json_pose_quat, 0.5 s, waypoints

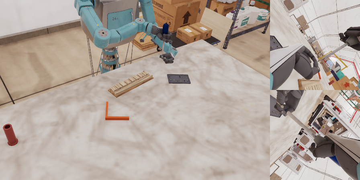R 541 102 298, 99 -10 -5, 10 99 -2, 0, tips 37 64 103, 19 34 73, 6 33 72. L 483 108 127, -6 -97 25, -100 6 -2, 0, tips 18 -40 106, 19 -52 107, 7 -44 70. Base. Camera 1548 -922 1060, -61 47 -64, 57 82 6
{"right": {"position": [0.541, 0.102, 0.298], "rotation": [0.689, 0.029, 0.723, -0.044], "gripper": 0.000, "thumb": [0.037, 0.064, 0.103], "index": [0.019, 0.034, 0.073], "middle": [0.006, 0.033, 0.072]}, "left": {"position": [0.483, 0.108, 0.127], "rotation": [0.570, 0.416, -0.451, 0.546], "gripper": 0.000, "thumb": [0.018, -0.040, 0.106], "index": [0.019, -0.052, 0.107], "middle": [0.007, -0.044, 0.070]}, "base": [0.000, 0.000, 0.000]}

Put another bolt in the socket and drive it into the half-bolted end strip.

{"right": {"position": [0.542, 0.104, 0.288], "rotation": [0.687, 0.028, 0.725, -0.042], "thumb": [0.035, 0.066, 0.102], "index": [0.022, 0.047, 0.055], "middle": [0.005, 0.044, 0.057]}, "left": {"position": [0.484, 0.108, 0.127], "rotation": [0.570, 0.417, -0.454, 0.543], "thumb": [0.018, -0.042, 0.105], "index": [0.020, -0.051, 0.107]}}
